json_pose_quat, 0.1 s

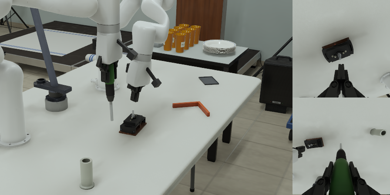R 421 -213 299, -1 0 -100, -1 -100 0, 37. L 408 -4 145, -11 -13 -99, -20 -97 14, 0. Camera 1199 -1410 786, -43 82 -37, 88 47 2
{"right": {"position": [0.421, -0.213, 0.299], "rotation": [0.001, -1.000, 0.003, 0.004], "gripper": 0.037}, "left": {"position": [0.408, -0.004, 0.145], "rotation": [0.068, 0.991, -0.103, -0.048], "gripper": 0.000}}

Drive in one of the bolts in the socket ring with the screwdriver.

{"right": {"position": [0.420, -0.204, 0.299], "gripper": 0.000}, "left": {"position": [0.412, -0.001, 0.145], "rotation": [0.107, 0.977, -0.176, -0.062]}}
